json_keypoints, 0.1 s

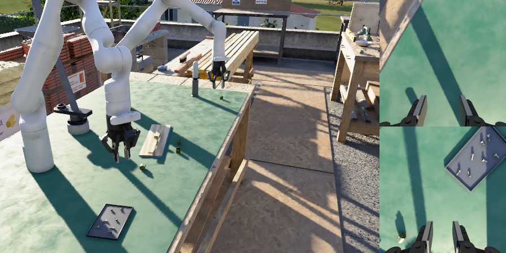R 459 -390 164, 0 0 -100, -63 -77 0, 26. L 551 567 119, 8 -13 -99, -85 -53 0, 42. Camera 958 -1223 702, -28 86 -42, 95 31 1
{"right": {"points": [458.4, -389.9, 283.5, 473.3, -372.3, 163.5, 444.0, -407.9, 163.5]}, "left": {"points": [541.0, 583.2, 237.7, 524.5, 551.0, 119.2, 576.7, 583.5, 119.0]}}

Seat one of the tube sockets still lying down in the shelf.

{"left": {"points": [545.2, 622.0, 225.9, 525.8, 597.2, 106.1, 575.1, 634.1, 106.3]}}
